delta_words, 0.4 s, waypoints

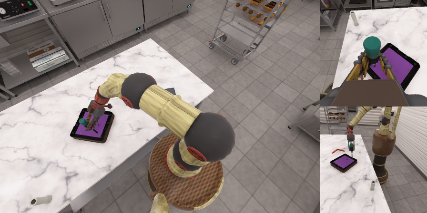R -450 814 313, -55 71 -44, -62 0 78, 33. Base. Camera 1031, 0 88 48, 100 0 0

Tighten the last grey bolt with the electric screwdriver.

R right 2 down 6 ccw 1 close 13 B500499500
